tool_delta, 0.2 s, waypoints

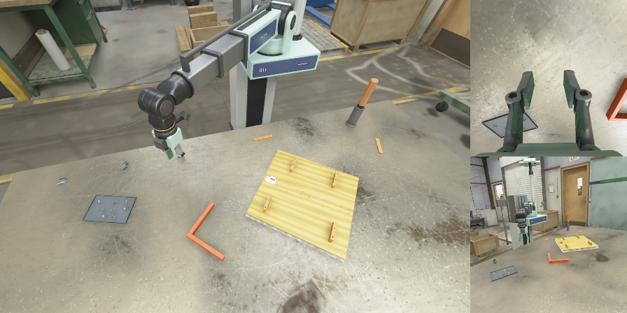R -212 573 468, 0 100 0, 90 0 -44, 40. Base. Camera 670, -1 77 64, 100 1 0

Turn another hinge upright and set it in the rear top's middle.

R476431502501500500501
